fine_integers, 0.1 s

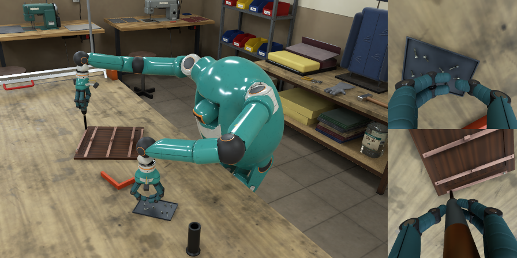R 521 -510 155, 5 2 -100, 71 70 5, 18, tips 0 -18 143, 12 16 144, -12 20 145. L 504 165 32, 0 -1 -100, 85 -53 0, 7, tips 0 13 129, 12 -11 130, -12 -12 130. Base. Camera 950 1111 890, -49 -73 -47, -84 54 5
52066,-50953,15536,11925,28657,558,1831,0,-1758,14311,1151,1607,14430,-1151,1959,14518,50374,16531,3195,27438,15255,-102,695,0,1281,12940,1152,-1082,13038,-1151,-1166,13024,0,0,0

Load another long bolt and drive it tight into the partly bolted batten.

52078,-50983,14106,11956,28740,569,341,0,892,13035,1152,-300,13584,-1151,-349,13619,50584,16457,3095,27455,15262,-112,665,0,1287,12932,1151,-1093,13031,-1152,-1177,13017,-7,23,3
